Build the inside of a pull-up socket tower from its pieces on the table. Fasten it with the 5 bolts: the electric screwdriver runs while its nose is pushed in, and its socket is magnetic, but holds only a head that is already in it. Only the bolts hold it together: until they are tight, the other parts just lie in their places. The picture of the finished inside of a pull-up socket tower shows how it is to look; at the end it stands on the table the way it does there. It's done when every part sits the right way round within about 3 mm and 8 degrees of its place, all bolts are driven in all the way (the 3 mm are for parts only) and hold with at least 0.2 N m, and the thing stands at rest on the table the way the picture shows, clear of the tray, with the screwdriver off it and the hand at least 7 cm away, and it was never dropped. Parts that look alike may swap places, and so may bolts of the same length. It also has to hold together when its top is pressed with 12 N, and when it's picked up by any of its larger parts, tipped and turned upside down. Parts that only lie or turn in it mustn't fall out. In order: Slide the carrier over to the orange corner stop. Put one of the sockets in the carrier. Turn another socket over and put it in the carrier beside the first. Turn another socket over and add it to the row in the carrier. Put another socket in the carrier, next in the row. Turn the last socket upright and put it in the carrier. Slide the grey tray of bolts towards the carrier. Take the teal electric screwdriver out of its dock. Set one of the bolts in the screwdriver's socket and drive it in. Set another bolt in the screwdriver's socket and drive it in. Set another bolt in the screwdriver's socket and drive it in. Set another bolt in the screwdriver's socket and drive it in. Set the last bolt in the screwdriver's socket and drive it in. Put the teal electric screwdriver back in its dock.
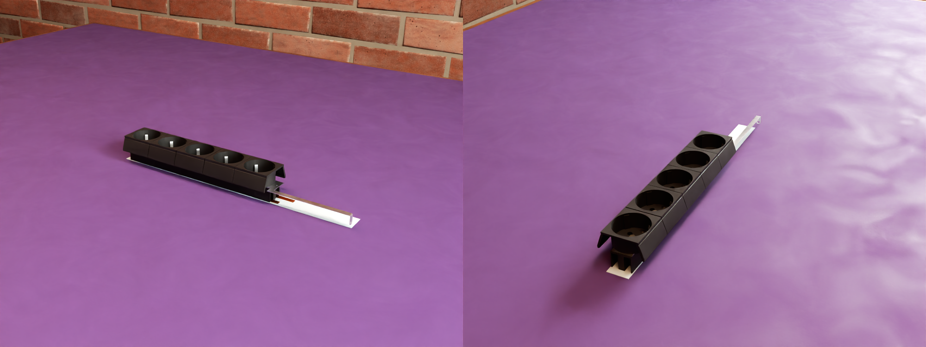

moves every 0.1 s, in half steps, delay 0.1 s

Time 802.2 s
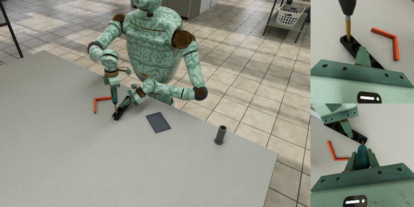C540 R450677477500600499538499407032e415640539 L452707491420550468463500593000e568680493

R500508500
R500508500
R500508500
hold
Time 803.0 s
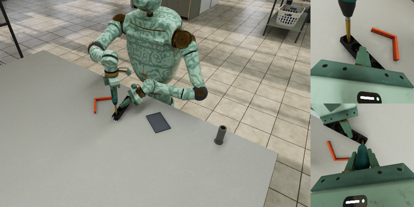C540 R450677476500600499538499407032e416640539 L452707491420550468463500593000e568680493

R501508502
hold
hold
hold
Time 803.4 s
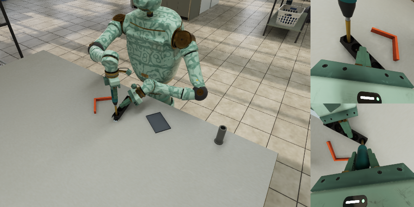C540 R450678477499600499538499407032e416641539 L452707491420550468463500593000e568680493

hold
hold
hold
R500506500
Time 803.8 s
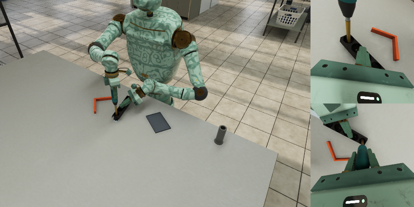C540 R450678477500600499538499407032e416641539 L452707491420550468463500593000e568680493

hold
hold
R500506500
hold
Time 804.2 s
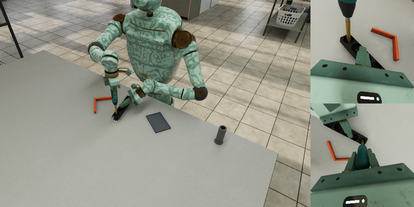C540 R450678476500600499538499407032e416641539 L452707491420550468463500593000e568680493

hold
R500508500
hold
hold
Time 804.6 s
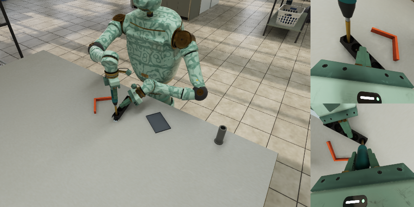C540 R450678476500600499538499407032e416641539 L452707492420550468463500593000e568680493

R501506502
hold
hold
hold
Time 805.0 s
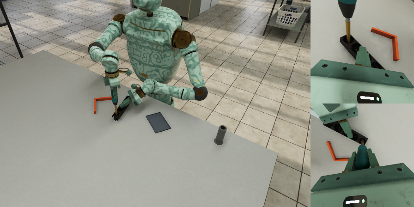C540 R450678476499600499538499407032e416641539 L452707491420550468463500593000e568680493

hold
hold
hold
hold
